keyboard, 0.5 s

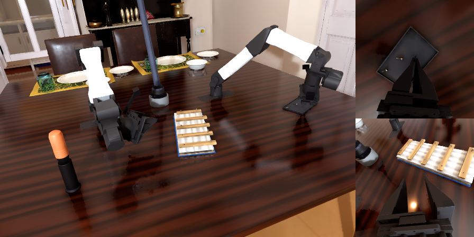R -134 444 873, 64 50 58, 66 3 -75, 45. L 550 506 1091, 10 93 36, 94 3 -33, 6. Camera 542, -3 46 89, 100 7 0

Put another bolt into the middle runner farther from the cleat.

L> a73 r19 s56 k14 e6 j4 x6
